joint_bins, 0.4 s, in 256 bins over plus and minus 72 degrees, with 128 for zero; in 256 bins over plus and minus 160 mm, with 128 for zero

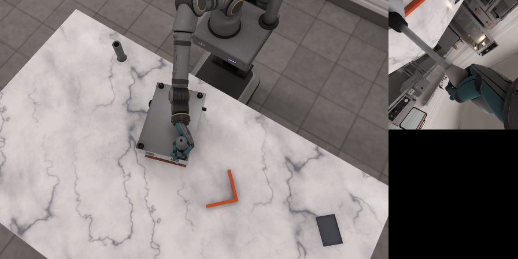R joints 17 47 38 84 130 30 111, 712 181 1063, 100 0 -8, 0 100 5, 0, tips 11 38 100, 19 38 102, 3 26 94. Torso joints 537. Base. Camera 879 361 2072, -27 -17 -95, -54 84 0

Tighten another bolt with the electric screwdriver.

128 128 128 128 128 128 128 0 128 128 128 128 128 128 128 128 128 128 128 128 128
